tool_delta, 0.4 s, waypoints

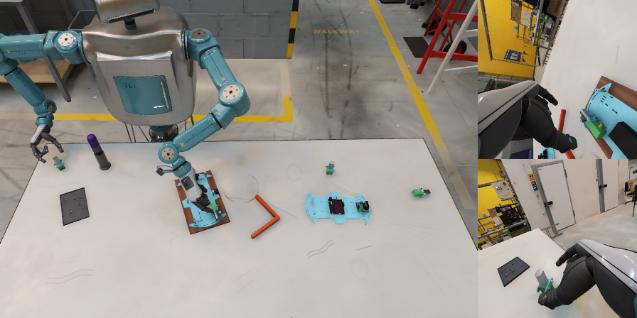R -793 1087 927, 62 53 -58, -68 0 -74, 42, tips 16 6 125, 16 84 125, 6 43 74. L -121 1026 662, 51 85 15, -29 1 96, 50, tips 15 -2 124, 15 -91 126, 6 -44 74. Base. Camera 1148, -1 77 64, 100 1 0

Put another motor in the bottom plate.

R505498529500500500490t500509499i500488499m500500499 L500500500500500500499t500500500i500500500m500500500 B500500500
